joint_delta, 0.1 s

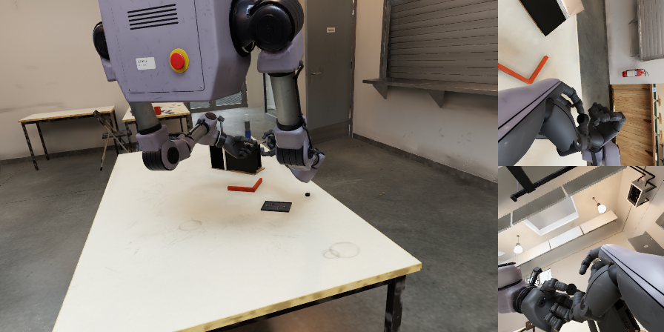R joints 17 -1 55 123 -73 -68, 506 19 246, 0 100 0, 71 0 71, 20, tips 15 22 109, 23 70 109, 5 44 74, -11 40 66, -27 38 59. L joints 4 -5 99 52 -72 63, 500 35 240, 0 -100 0, -71 -1 71, 9, tips 16 -27 109, 22 -58 109, 5 -45 65, -12 -42 57, -28 -40 52. Torso joints 590. Base. Camera -664 -458 591, 86 40 -33, 39 -92 -7

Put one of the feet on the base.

R486503533490516515501t500500499i500501500m500500500r500500500l500500500 L503500508491488504491t501496499i500505497m500500500r500501500l500501501 B500500500
